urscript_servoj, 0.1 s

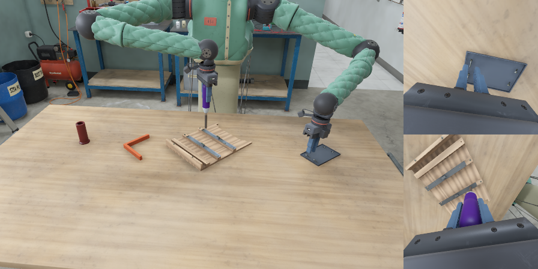R joints 90 34 -100 123 -96 82 -30, 591 -21 203, 0 -1 -100, -87 -50 0, 33. L joints 49 65 -65 104 72 -75 73, 713 435 42, 6 -8 -99, -60 80 -10, 14. Torso joints 710. Base. Camera 1798 80 760, -85 -9 -53, -10 99 0
servoj([1.5654, 0.5950, -1.7403, 2.1487, -1.6776, 1.4379, -0.5318]) # right
rq_move(178) # right
servoj([0.8545, 1.1346, -1.1346, 1.8178, 1.2570, -1.3129, 1.2824]) # left
rq_move(222) # left
set_torso([0.710])
set_base([0.000, 0.000, 0.0000])

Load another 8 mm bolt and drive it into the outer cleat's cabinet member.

servoj([1.5662, 0.5950, -1.7397, 2.1490, -1.6764, 1.4387, -0.5317]) # right
rq_move(255) # right
servoj([0.8454, 1.1247, -1.1365, 1.8052, 1.2527, -1.3095, 1.3053]) # left
set_base([0.000, 0.000, 0.0002])
